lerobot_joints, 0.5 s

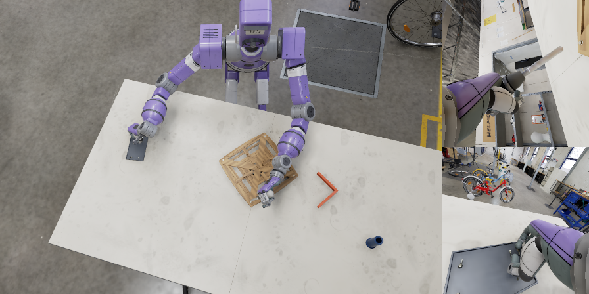R joints 42 49 6 84 8 -111 118, 390 -610 12, 15 -14 -98, -69 -72 0, 6, tips 18 32 106, 18 63 108, 7 44 75, -10 40 66. L joints 81 16 -45 62 -17 -6 -7, 802 76 155, 95 20 -23, -27 90 -34, 0, tips 35 -64 102, 20 -38 67, 5 -37 66, -10 -35 60. Torso joints 357. Base. Camera 1170 -88 1689, -40 -4 -92, -1 100 -3
{"right_j1.pos": 41.9, "right_j2.pos": 49.3, "right_j3.pos": 6.0, "right_j4.pos": 83.7, "right_j5.pos": 8.4, "right_j6.pos": -110.6, "right_j7.pos": 118.1, "right_grip.pos": 7, "right_thumb_x.pos": 17.6, "right_thumb_y.pos": 31.8, "right_thumb_z.pos": 106.4, "right_index_x.pos": 17.8, "right_index_y.pos": 62.6, "right_index_z.pos": 107.7, "right_middle_x.pos": 6.7, "right_middle_y.pos": 44.0, "right_middle_z.pos": 74.6, "right_ring_x.pos": -9.9, "right_ring_y.pos": 40.0, "right_ring_z.pos": 66.2, "left_j1.pos": 81.3, "left_j2.pos": 15.5, "left_j3.pos": -44.6, "left_j4.pos": 61.8, "left_j5.pos": -17.4, "left_j6.pos": -6.5, "left_j7.pos": -7.5, "left_grip.pos": 0, "left_thumb_x.pos": 35.0, "left_thumb_y.pos": -64.1, "left_thumb_z.pos": 102.3, "left_index_x.pos": 19.7, "left_index_y.pos": -38.0, "left_index_z.pos": 66.6, "left_middle_x.pos": 5.2, "left_middle_y.pos": -36.9, "left_middle_z.pos": 66.1, "left_ring_x.pos": -9.5, "left_ring_y.pos": -34.7, "left_ring_z.pos": 59.9, "t1.pos": 356.8, "forward.pos": 0.0, "left.pos": 0.0, "turn_left.pos": 0.0}

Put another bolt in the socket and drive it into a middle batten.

{"right_j1.pos": 43.5, "right_j2.pos": 49.0, "right_j3.pos": 4.4, "right_j4.pos": 80.1, "right_j5.pos": 8.7, "right_j6.pos": -108.4, "right_j7.pos": 119.2, "right_grip.pos": 7, "right_thumb_x.pos": 17.7, "right_thumb_y.pos": 31.2, "right_thumb_z.pos": 106.4, "right_index_x.pos": 17.7, "right_index_y.pos": 63.0, "right_index_z.pos": 107.7, "right_middle_x.pos": 6.7, "right_middle_y.pos": 44.1, "right_middle_z.pos": 74.1, "right_ring_x.pos": -9.9, "right_ring_y.pos": 39.8, "right_ring_z.pos": 65.8, "left_j1.pos": 81.7, "left_j2.pos": 15.9, "left_j3.pos": -45.3, "left_j4.pos": 62.2, "left_j5.pos": -16.8, "left_j6.pos": -7.0, "left_j7.pos": -7.2, "left_grip.pos": 0, "left_thumb_x.pos": 34.0, "left_thumb_y.pos": -64.3, "left_thumb_z.pos": 102.3, "left_index_x.pos": 20.7, "left_index_y.pos": -46.9, "left_index_z.pos": 57.7, "left_middle_x.pos": 5.0, "left_middle_y.pos": -45.9, "left_middle_z.pos": 61.2, "left_ring_x.pos": -10.3, "left_ring_y.pos": -42.3, "left_ring_z.pos": 54.8, "t1.pos": 355.8, "forward.pos": 0.1, "left.pos": 0.1, "turn_left.pos": 0.0}
